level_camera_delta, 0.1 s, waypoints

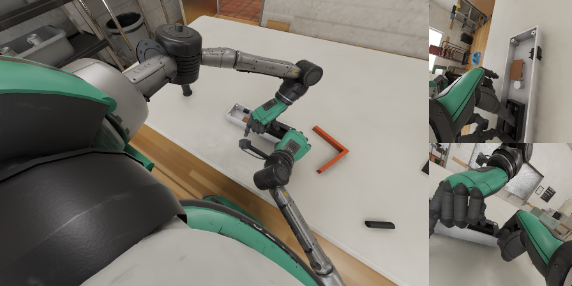R 211 458 250, 26 85 46, 66 -50 56, 0, tips 21 44 80, 17 48 125, 6 44 74, -10 40 66, -22 38 60. L 136 462 298, 10 96 -26, 99 -6 14, 72, tips 15 13 123, 16 -106 124, 6 -44 74, -10 -40 66, -22 -39 59. Base. Head 35 54. Camera 493, -8 87 48, 100 9 0

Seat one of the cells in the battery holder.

R500507500499500500500t500500500i501496499m500500501r500500500l500500501 L500501500500499500499t501499500i501500500m500501500r500500499l501501499 B500500500 E496500
